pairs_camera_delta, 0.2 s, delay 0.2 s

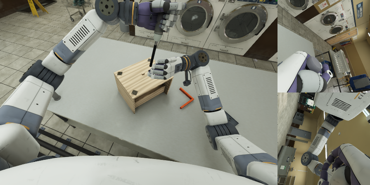R 35 -89 472, -95 -10 30, -31 53 -79, 0, tips 18 41 105, 19 54 107, 7 45 64, -10 42 57, -22 42 52. L 129 -219 320, 78 46 -43, -61 44 -65, 0, tips 35 -65 101, 20 -38 67, 6 -37 67, -9 -32 63, -22 -31 61. Base. Camera 713, 0 -58 -81

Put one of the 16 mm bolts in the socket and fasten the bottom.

R: position x=+0 y=+0 z=+0 thumb thumb_x=+0 thumb_y=+4 thumb_z=-2 index index_x=+0 index_y=-4 index_z=-2 middle middle_x=+0 middle_y=+0 middle_z=+0 ring ring_x=+0 ring_y=+0 ring_z=+0 little little_x=+0 little_y=+0 little_z=+0 | L: position x=+0 y=+0 z=+0 rotation rx=+0.1 ry=-0.2 rz=+0.1 thumb thumb_x=-2 thumb_y=-4 thumb_z=-3 index index_x=+2 index_y=-8 index_z=-10 middle middle_x=-1 middle_y=-9 middle_z=-10 ring ring_x=-1 ring_y=-11 ring_z=-10 little little_x=+0 little_y=-8 little_z=-14 | base forward=+0 left=+0 turn_left=+0.0
